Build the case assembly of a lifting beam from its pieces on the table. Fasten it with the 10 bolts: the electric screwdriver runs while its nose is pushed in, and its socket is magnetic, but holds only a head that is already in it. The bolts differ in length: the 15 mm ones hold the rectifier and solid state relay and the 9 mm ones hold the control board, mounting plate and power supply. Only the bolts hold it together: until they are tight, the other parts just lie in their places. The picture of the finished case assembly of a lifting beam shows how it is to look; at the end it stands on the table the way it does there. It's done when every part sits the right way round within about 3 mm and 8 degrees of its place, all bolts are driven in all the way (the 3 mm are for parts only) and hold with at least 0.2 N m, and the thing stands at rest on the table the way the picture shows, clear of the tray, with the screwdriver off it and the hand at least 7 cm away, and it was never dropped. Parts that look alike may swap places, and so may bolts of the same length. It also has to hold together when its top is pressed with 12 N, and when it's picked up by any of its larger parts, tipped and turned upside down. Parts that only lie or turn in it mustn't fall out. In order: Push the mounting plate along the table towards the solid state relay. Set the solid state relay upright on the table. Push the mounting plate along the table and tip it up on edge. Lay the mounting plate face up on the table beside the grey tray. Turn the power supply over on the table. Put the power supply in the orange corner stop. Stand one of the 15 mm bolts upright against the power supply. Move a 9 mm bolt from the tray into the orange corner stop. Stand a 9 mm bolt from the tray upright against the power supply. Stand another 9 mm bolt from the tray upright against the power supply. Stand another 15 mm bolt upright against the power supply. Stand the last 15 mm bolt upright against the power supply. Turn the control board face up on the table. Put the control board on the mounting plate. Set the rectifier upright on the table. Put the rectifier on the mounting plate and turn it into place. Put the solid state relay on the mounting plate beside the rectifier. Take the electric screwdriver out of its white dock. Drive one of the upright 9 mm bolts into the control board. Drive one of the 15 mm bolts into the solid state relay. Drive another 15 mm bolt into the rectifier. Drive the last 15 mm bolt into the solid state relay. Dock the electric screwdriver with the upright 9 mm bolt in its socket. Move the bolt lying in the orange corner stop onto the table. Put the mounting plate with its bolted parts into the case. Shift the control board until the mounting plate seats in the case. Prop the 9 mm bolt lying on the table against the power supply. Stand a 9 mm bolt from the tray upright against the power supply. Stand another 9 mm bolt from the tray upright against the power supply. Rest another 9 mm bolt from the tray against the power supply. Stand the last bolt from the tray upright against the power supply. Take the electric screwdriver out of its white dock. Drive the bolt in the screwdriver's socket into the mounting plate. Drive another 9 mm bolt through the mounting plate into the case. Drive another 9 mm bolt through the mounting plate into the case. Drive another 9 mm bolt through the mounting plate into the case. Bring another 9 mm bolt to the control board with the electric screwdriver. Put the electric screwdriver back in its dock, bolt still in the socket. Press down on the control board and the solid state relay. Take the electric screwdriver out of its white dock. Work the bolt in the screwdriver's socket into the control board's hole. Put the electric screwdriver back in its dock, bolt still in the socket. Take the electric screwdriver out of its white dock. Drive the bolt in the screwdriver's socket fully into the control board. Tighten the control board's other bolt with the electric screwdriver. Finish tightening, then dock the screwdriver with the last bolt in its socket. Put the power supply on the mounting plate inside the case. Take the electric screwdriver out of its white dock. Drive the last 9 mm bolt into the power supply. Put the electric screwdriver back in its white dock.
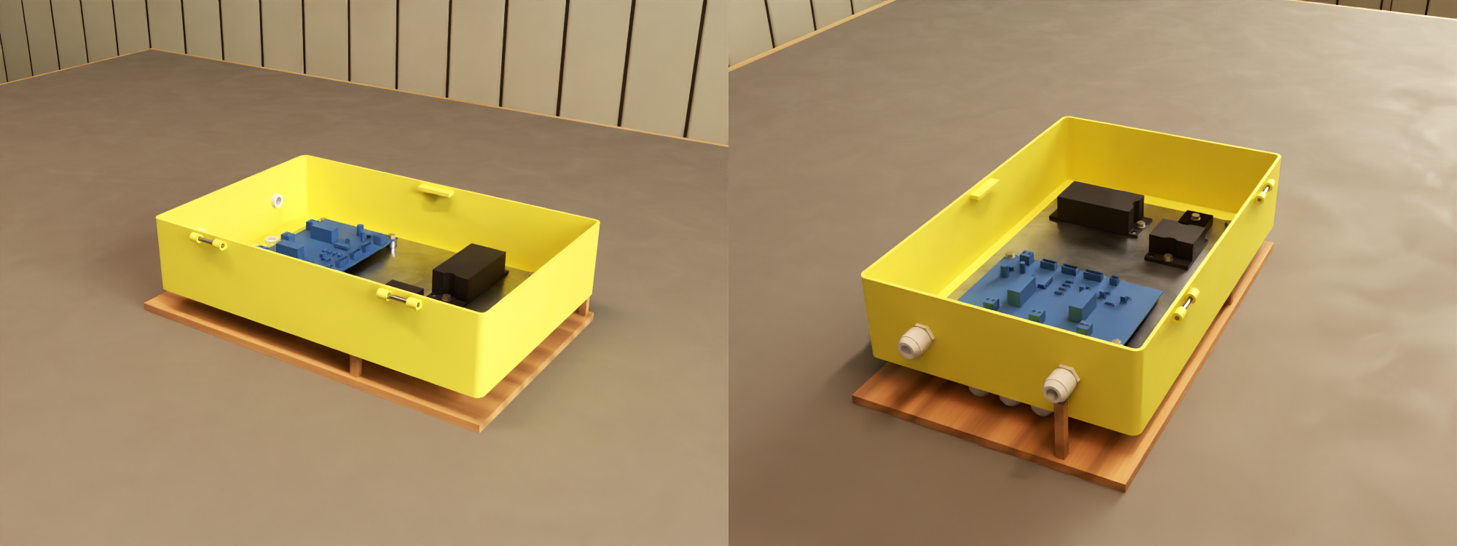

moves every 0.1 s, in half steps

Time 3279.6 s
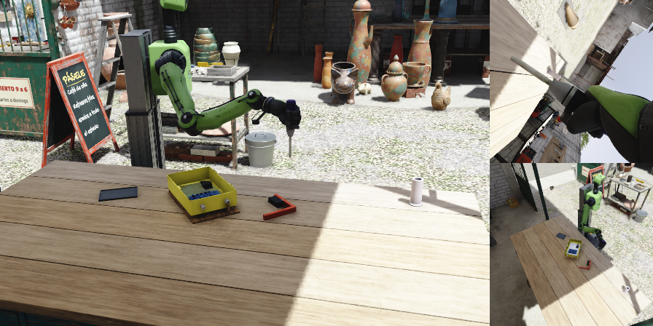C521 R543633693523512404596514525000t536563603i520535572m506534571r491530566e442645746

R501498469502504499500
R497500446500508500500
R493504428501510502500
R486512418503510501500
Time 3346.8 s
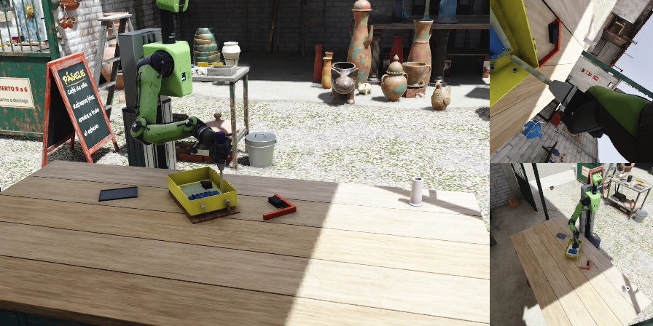C521 R474650653497512401599514498000t536562604i520535571m506534571r491530566e394652743

hold
hold
hold
hold
hold
Ri502511485
Rr498511487
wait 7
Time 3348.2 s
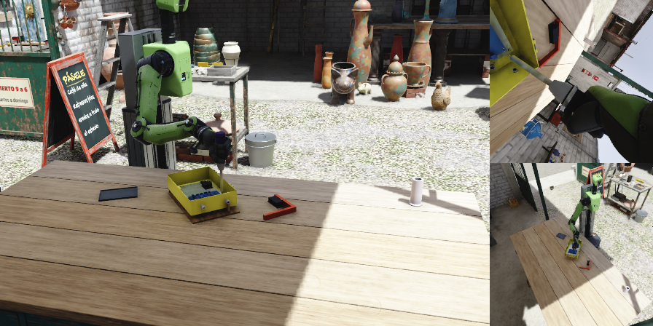C521 R474650653497512401599514498000t536562604i520535571m505534571r491530566e394652743

Rr499511487
hold
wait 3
R505504506502498499500
R508508507
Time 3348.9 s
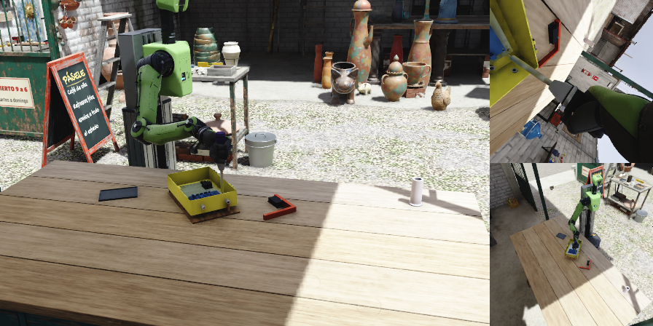C521 R474650654497512401599513499000t536562604i520535571m505534571r491530566e394652743

R505510506
R503510505501498502500
R503510505
R503510505502498499500
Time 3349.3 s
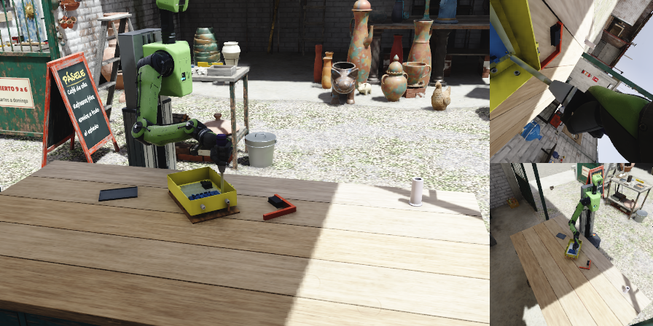C521 R475652654498512401599514500000t536562604i520535571m505534571r491530566e394653743

R503508505502498499500
R500508504r500511487
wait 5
Rr499511487
hold
hold
hold
hold
Rr498511487
hold
R503500505
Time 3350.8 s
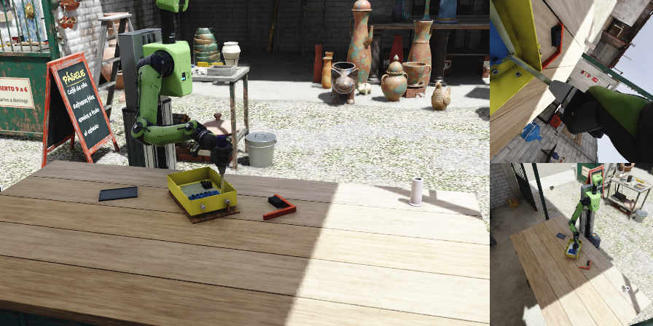C521 R475653654499512401599514500000t536562604i520535571m505534571r491530566e394653744

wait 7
Rr499511486
hold
hold
hold
hold
hold
Rr499511487
R501502506
R501504506502498499500
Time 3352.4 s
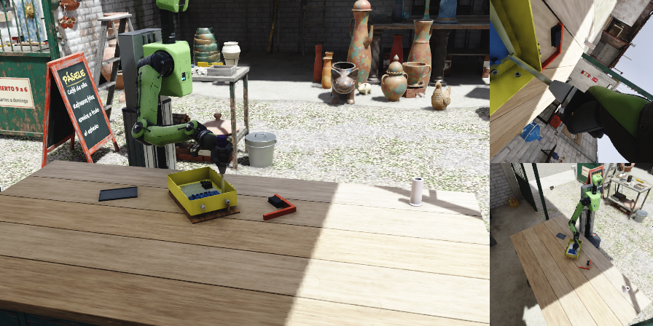C521 R475653654499512401599514500000t536562604i520535571m505534571r491530566e394653744

hold
R500504504
hold
R500504504
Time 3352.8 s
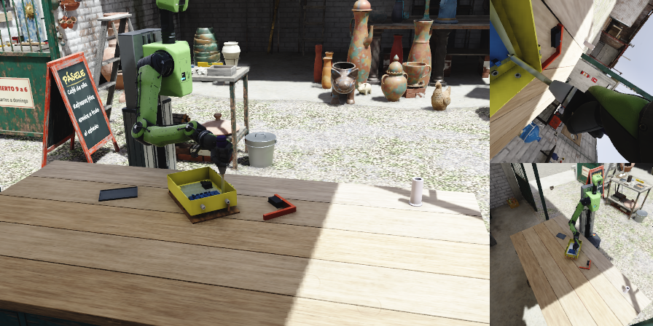C521 R475654654499512401599513501000t536562604i520535571m505534571r491530566e394653744

R502506504
R501506502
R501508502
hold
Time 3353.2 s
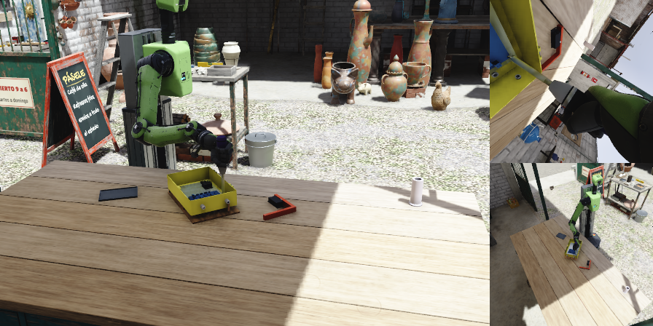C521 R475654655500512401599513501000t536562604i520535571m505534571r491530566e394653744

hold
R499506498
Rr500511488
hold
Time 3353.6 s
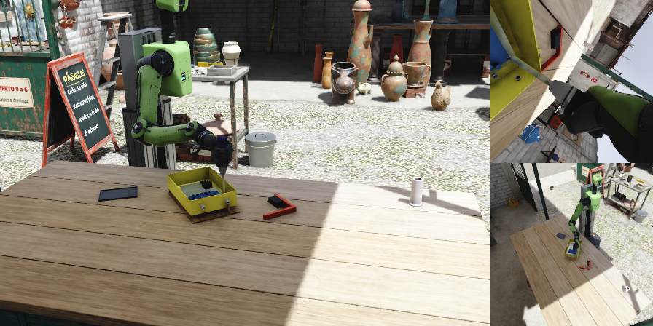C521 R475655655499513401599513501000t536562604i520535571m505534571r491530566e394654744

R498504496
hold
Rr499511487
hold
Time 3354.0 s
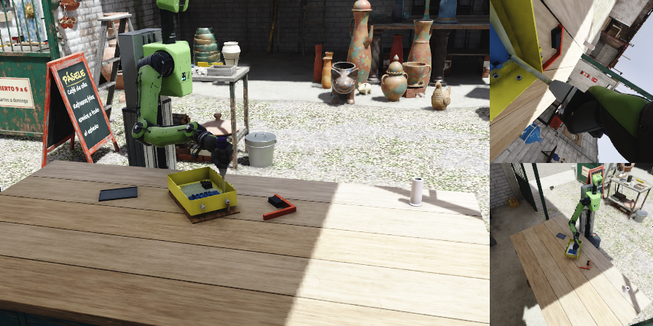C521 R475655654499512401599513501000t536562603i520535571m506534571r492530566e394653744

hold
hold
hold
hold
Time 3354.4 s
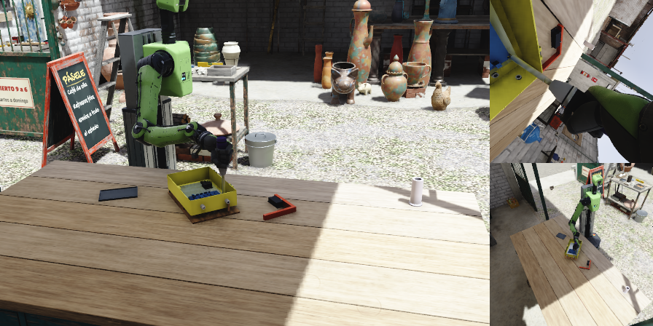C521 R475655654499512401599513501000t536562603i520535571m506534571r491530566e394653744

hold
Rr498511487
hold
hold
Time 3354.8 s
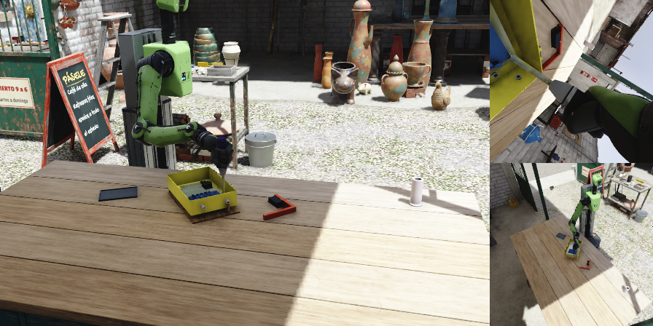C521 R475655654499512401599513501000t536562603i520535571m506534571r491530566e394653744

hold
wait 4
Rr499511487
hold
R498496505
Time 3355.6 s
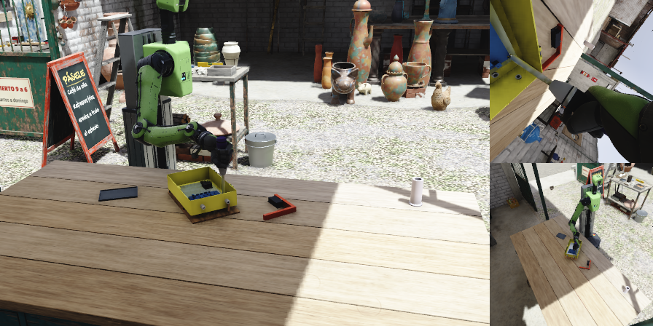C521 R475655654499512401599513501000t536562603i520535571m506534571r491530566e394653744

R498492505
R500488504
R500488504501500502500
R501486506501502502500
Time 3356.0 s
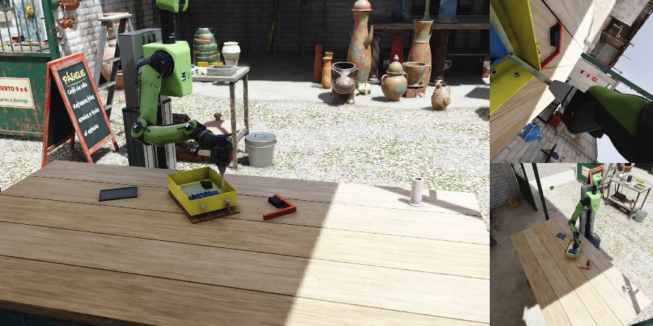C521 R475652654499512401599513500000t536562604i520535571m506534571r491530566e394653743

R501486506
R501490506
hold
hold
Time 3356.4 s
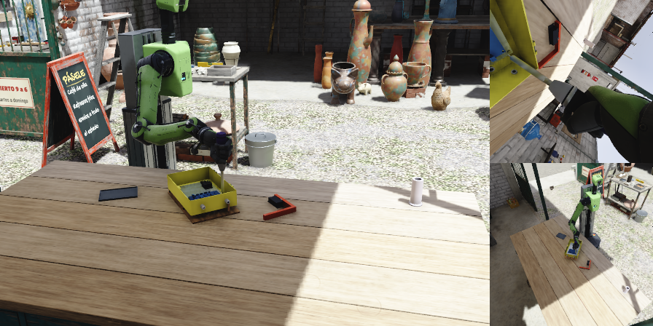C521 R475650654498511401599514499000t536562604i520535571m506534571r491530566e394652743

hold
hold
hold
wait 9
Rm499509488
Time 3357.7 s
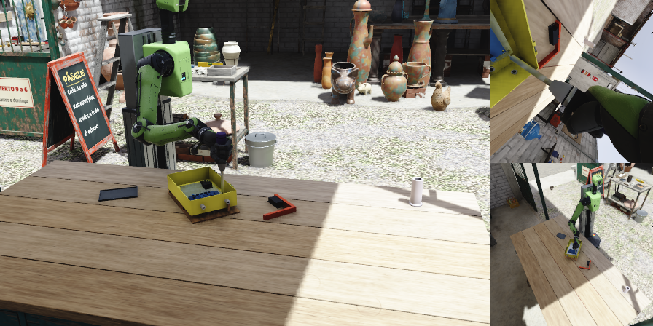C521 R475650654498511401599514499000t536562604i520535571m505534571r491530566e394652743

hold
hold
hold
hold
hold
hold
Rm500509487
hold
hold
Rr500511487
hold
hold
Rm500509488r499511487
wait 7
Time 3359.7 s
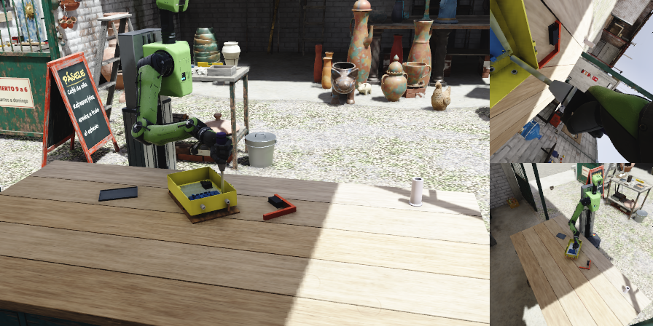C521 R475650654498511401599514499000t536562604i520535571m505534571r491530566e394652743

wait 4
Rr498511487
Rm501509488
hold
hold
Rr499511487
hold
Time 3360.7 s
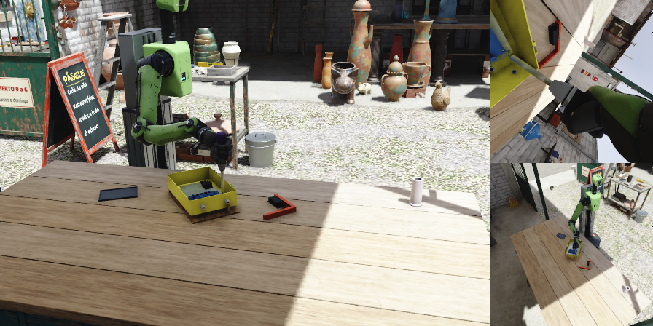C521 R475650654498511401599514499000t536562604i520535571m506534571r491530566e394652743

hold
Rm500509488
hold
R502504504
R501506502
hold
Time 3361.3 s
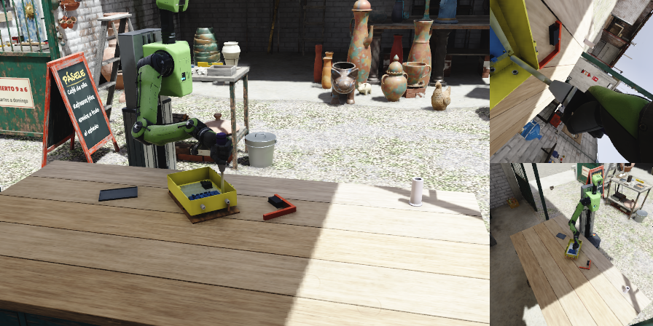C521 R475651654498511401599514499000t536562604i520535571m506534571r491530566e394652743

R502504504m499509487
R503506505502498499500
R503508505
R500510504
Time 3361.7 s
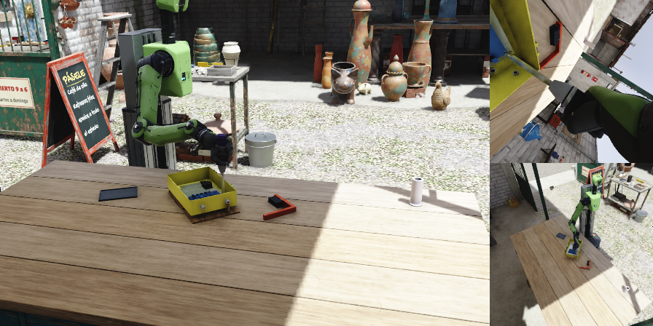C521 R475652654498511401599513500000t536562604i520535571m505534571r491530566e394653743

R500508504
hold
hold
hold
Rm500509488
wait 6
Rr500511487
hold
R500502504
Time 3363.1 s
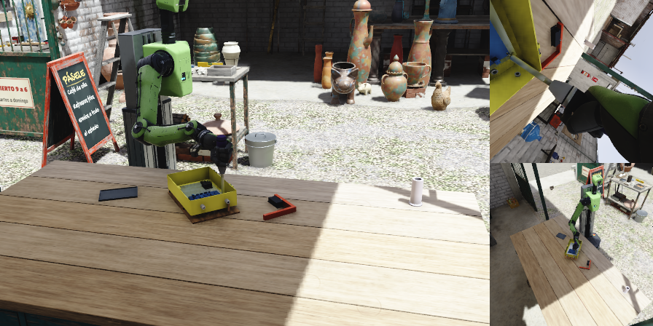C521 R475653654499512401599514500000t536562604i520535571m505534571r492530566e394653744

R500504504r499511487
R500504504502498499500m501509488
hold
R500504504
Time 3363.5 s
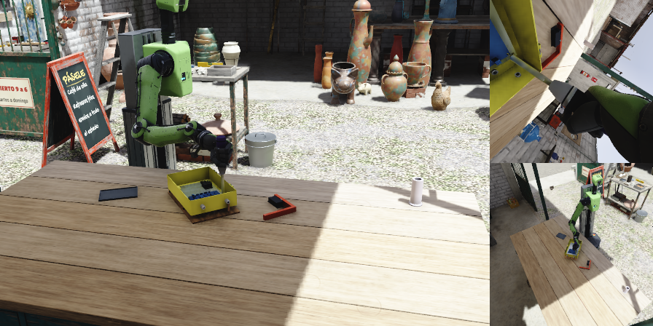C521 R475653654499511401599513501000t536562603i520535571m506534571r491530566e394653744

hold
R500506504
R502508504m500509488
hold
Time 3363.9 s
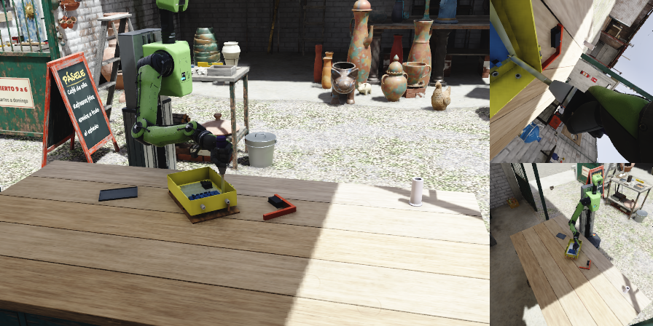C521 R475654654500512401599513501000t536562604i520535571m506534571r491530566e394653744

hold
R500506500
hold
Rm500509488
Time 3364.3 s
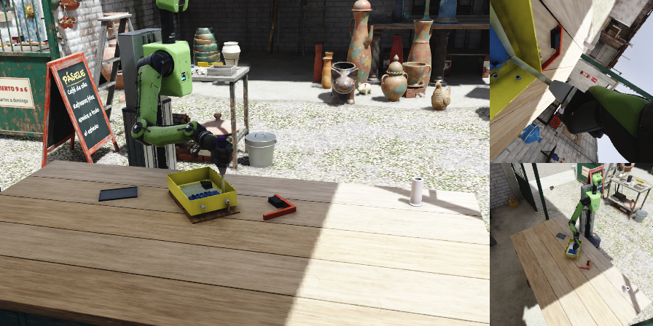C521 R475654655500512401599513501000t536562604i520535571m506534571r491530566e394653744

hold
Rr498511487
R500496496498498501500
Rm499509488
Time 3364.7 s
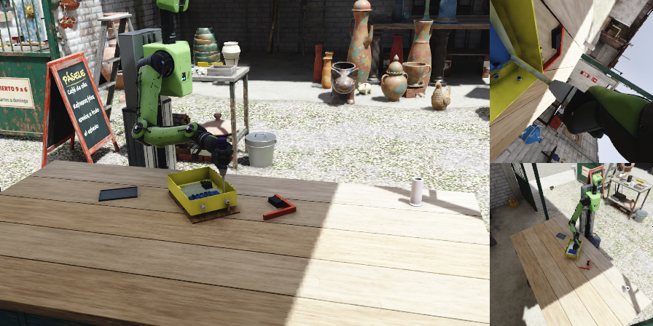C521 R475655654500513401599513501000t536562603i520535571m506534571r491530566e394654744

hold
Rr499511487
hold
hold
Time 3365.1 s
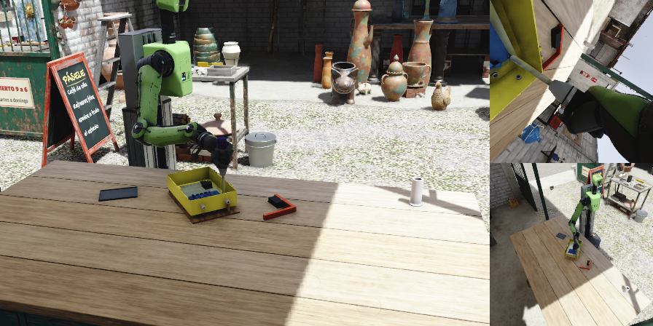C521 R475655654500512401599512501000t536562603i520535571m505534571r491530566e394653744

hold
hold
hold
Rm500509488
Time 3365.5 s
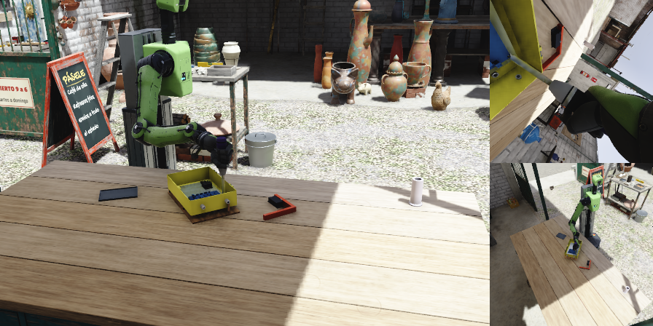C521 R475655654500512401599513501000t536562603i520535571m505534571r491530566e394653744

hold
hold
hold
hold
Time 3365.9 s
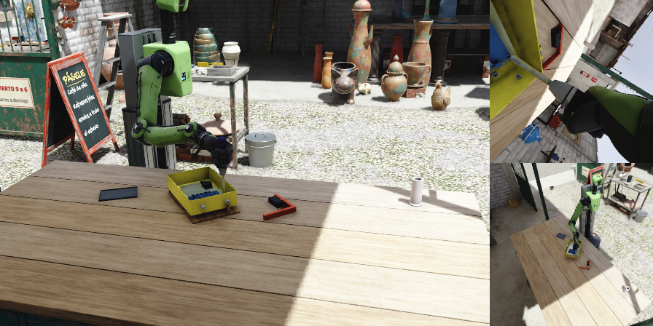C521 R475655654500512401599513501000t536562603i520535571m505534571r491530566e394653744

hold
hold
hold
R498496505501500502500
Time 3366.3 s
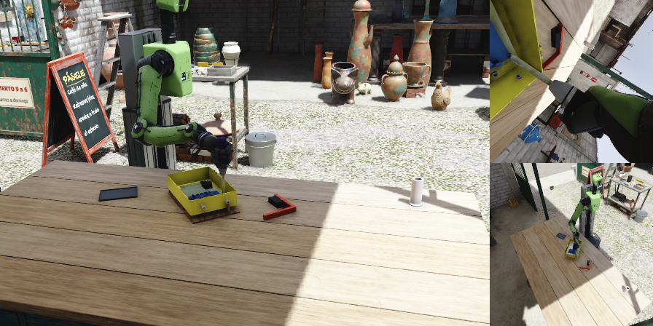C521 R475655654500512401599513501000t536562603i520535571m505534571r491530566e394653744

R498492505
R500488504501502502500
R500488504
R500486504m501509487
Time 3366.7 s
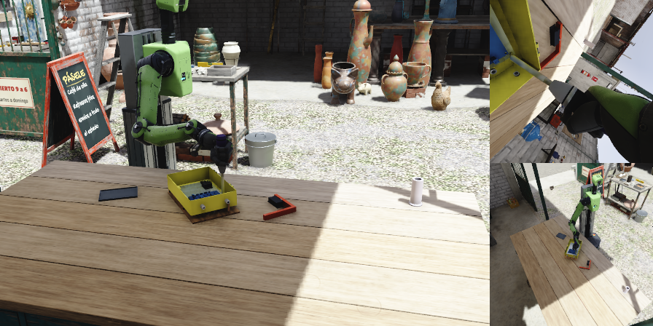C521 R475652654498512401599513500000t536562604i520535571m505534571r491530566e394653743

R498486505501500502500
R500490504
hold
R502498504502500499500
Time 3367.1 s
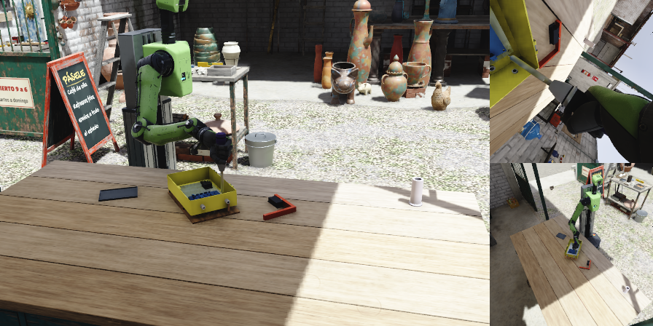C521 R474650654498511401599514499000t536562604i520535571m506534571r491530566e394652743

Rm500509488
Rr500511487
hold
R501502506
Rr499511487
hold
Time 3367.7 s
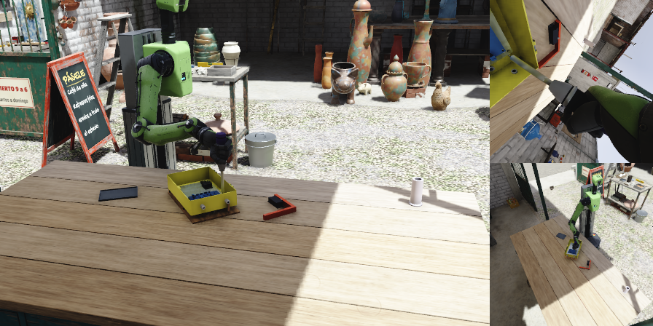C521 R474650654498511401599513499000t536562604i520535571m505534571r491530566e394652743

Rm499509488
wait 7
Rm500509488r498511487
hold
hold
hold
hold
hold
